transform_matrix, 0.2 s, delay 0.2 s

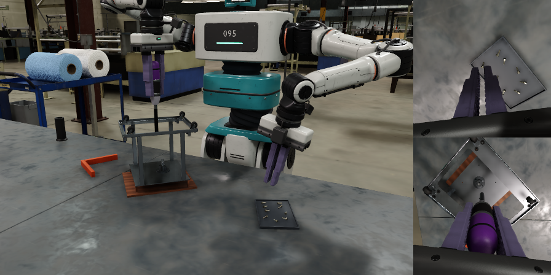R 443 -98 291, 0 0 -100, 99 -10 0, 33. L 421 270 80, -3 -22 -98, 10 97 -22, 9. Base. Camera 1268 562 459, -83 -48 -29, -50 86 0
right matrix: 0.103 0.995 -0.001 0.443 0.995 -0.103 0.003 -0.098 0.003 -0.002 -1.000 0.291; gripper: 0.033
left matrix: -0.995 0.095 -0.028 0.421 0.099 0.972 -0.215 0.270 0.007 -0.217 -0.976 0.080; gripper: 0.009
base: 0.000 0.000 0.000

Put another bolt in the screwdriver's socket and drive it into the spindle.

right matrix: 0.103 0.995 -0.002 0.443 0.995 -0.103 0.004 -0.099 0.003 -0.002 -1.000 0.223; gripper: 0.023
left matrix: -0.942 0.334 0.040 0.434 0.333 0.942 -0.035 0.296 -0.049 -0.019 -0.999 0.052
